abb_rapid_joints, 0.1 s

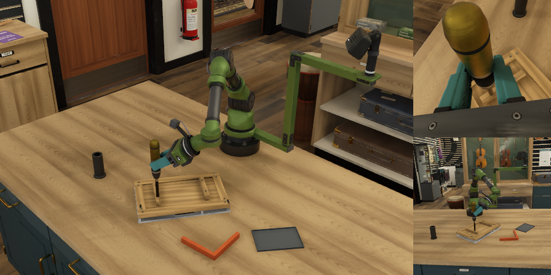R joints -18 36 18 87 -97 94 -88, 506 87 189, 42 -71 -56, -86 -52 1, 31. Camera 1329 1145 1051, -61 -61 -50, -71 70 0
MoveAbsJ [-17.9,36.3,17.8,86.9,-96.9,94.1,-88.4], vmax, fine, tool0;
g_MoveTo 31.2;

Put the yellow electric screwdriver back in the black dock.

MoveAbsJ [-17.8,35.6,17.9,88.2,-97.5,93.0,-87.8], vmax, fine, tool0;
g_MoveTo 21.5;
